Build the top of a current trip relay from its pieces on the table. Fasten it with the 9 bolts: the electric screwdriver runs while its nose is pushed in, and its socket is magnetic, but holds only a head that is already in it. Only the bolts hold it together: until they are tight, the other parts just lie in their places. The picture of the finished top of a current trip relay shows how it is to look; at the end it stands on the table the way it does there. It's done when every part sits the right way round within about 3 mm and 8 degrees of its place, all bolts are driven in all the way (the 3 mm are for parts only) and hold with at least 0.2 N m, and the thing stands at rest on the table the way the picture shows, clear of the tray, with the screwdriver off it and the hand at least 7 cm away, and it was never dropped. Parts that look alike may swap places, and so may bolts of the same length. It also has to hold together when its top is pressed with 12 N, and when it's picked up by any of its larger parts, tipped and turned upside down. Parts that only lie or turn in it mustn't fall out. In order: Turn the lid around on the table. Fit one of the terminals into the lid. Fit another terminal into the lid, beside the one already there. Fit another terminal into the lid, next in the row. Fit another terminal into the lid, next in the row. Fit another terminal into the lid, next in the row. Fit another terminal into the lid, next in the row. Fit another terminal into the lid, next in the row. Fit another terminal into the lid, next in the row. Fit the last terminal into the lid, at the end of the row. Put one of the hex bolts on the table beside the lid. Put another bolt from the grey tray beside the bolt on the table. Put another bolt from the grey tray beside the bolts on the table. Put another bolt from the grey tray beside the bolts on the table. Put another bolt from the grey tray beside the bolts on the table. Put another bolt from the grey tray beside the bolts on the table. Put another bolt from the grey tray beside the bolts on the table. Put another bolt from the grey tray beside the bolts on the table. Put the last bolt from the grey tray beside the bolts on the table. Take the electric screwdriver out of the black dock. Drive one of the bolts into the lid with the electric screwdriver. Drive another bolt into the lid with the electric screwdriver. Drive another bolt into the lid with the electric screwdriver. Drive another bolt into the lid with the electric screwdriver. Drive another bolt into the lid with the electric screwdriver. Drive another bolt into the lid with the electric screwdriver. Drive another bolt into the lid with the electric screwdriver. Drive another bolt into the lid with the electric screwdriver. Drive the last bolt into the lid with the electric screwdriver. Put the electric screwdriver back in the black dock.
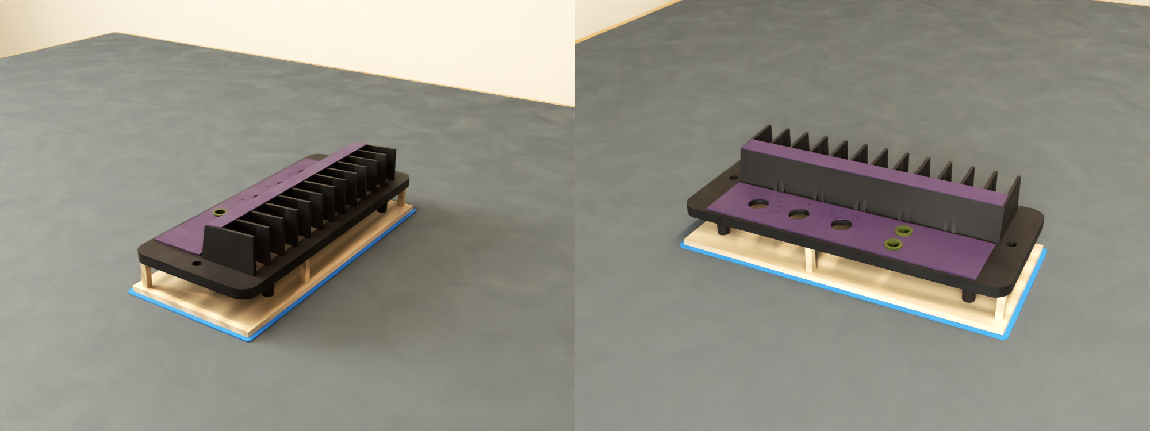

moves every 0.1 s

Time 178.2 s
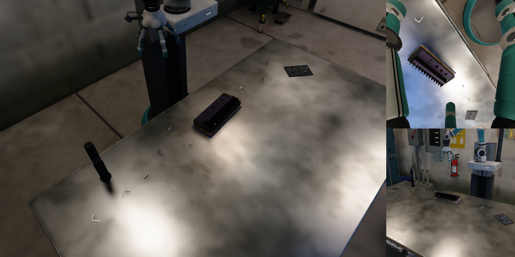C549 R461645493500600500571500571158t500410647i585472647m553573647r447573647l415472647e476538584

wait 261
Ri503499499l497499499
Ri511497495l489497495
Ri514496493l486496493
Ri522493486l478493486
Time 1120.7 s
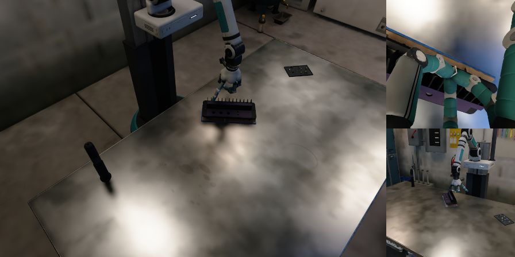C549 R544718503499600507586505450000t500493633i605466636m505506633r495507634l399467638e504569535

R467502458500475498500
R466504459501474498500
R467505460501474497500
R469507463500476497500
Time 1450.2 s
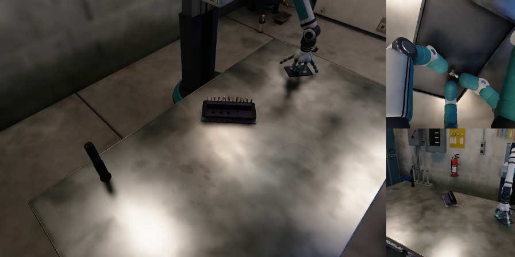C549 R656740570499600500459500409024t500480631i606466635m512516631r488516631l394465635e602603615

R500506500500499500500t500501500i494502505m499499500r501499500l506502505
Rt500501500i494502504m499499500r501499500l506502504
Ri494502504m499499500r501499500l505502504
R498501500500500500500t500501500i495501503m499499500r501499500
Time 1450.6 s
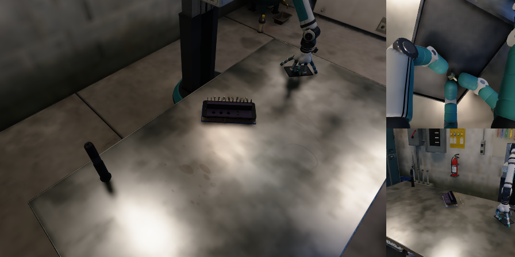C549 R657741570500600500460500409021t500481631i603467637m511515631r489515631l397467638e603604615

Ri493502504m500499500r500499500l505502504
Rt500501500i494502504m500499500r501499500l501500501
Rt500501500i494502504m499499500
Rt500501500i493502504m499499500r501499500l501500501
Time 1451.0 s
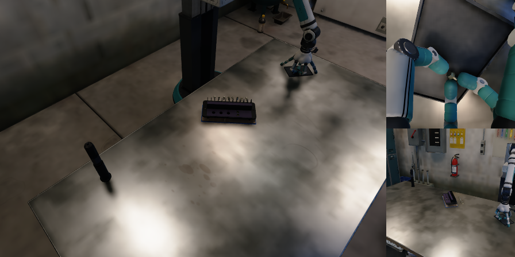C549 R657741570500600500460500408019t500482630i602467638m510514631r490514631l397467638e602604615

Rt500501500m499499500
Rt500501500r501499500
Rt500501500m499499500
Rt500501500r501499500
Rt500501500m499499500
Rt500501500r501499500
Rt500501500m499499499r501499499
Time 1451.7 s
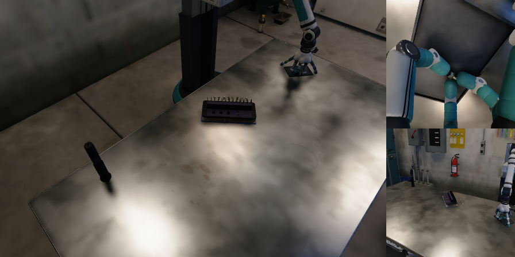C549 R657741570500600500460500408016t500484630i601467638m510513631r490513631l397466637e602604615

Rt500501500m499499499
Rt500501500r501499499
hold
Rr501499500
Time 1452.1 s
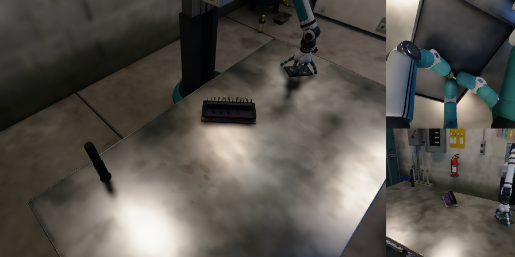C549 R657741570500600500460500408014t500485630i601467638m510512631r490512631l397466637e602604615

Rm498499500
Rt500501500
Rr502499499
hold
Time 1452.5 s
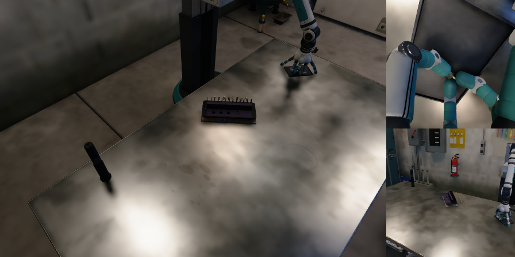C549 R657741570500600500460500408013t500486630i601467638m509511631r490512631l397466637e602604615

Rt500501500m498499499r502498499
hold
Rm498499499
Rt500501500m498499499
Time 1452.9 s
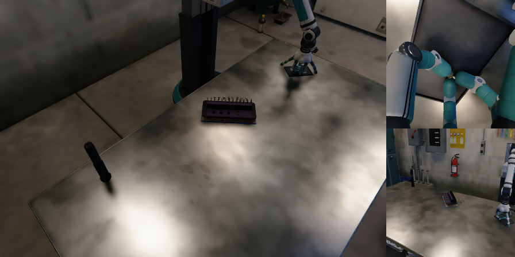C549 R657741570500600500460500408012t500487630i601467638m509511631r490511631l397466637e602604615

Rr503499499
hold
hold
hold
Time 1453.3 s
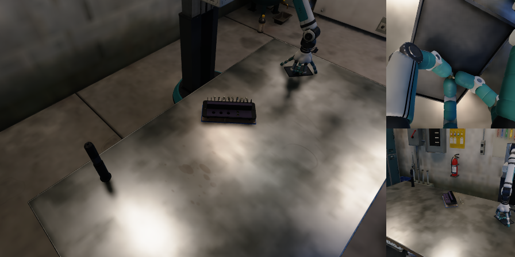C549 R657741570500600500460500408010t500488630i601467638m509510631r492510631l397466637e602604615

hold
Rm498499500l501501501
R499499500500500500500
hold
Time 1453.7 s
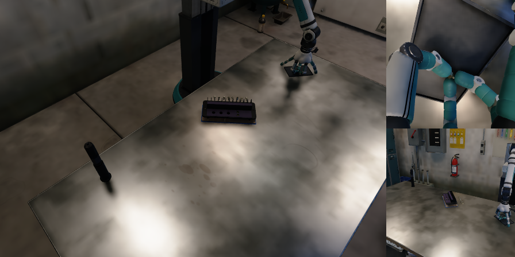C549 R657740570501600500460500408010t500488630i600467639m508510631r491510631l396467637e602604615

Rl501500501
Rt500501500r502499499
hold
hold
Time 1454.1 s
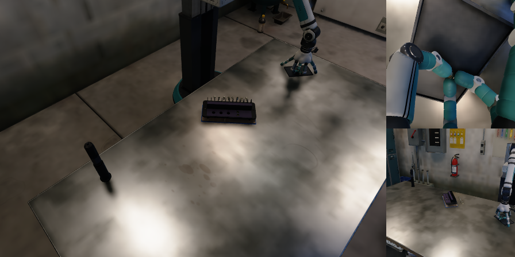C549 R657740570500600500460500408009t500488630i599467639m508510631r491510631l397467638e602604615

R497500501t500500501r502499500
R496500501i497501502l499500499
R496499501i498501501r501500500
R496499501t500499500i499500501l497499498
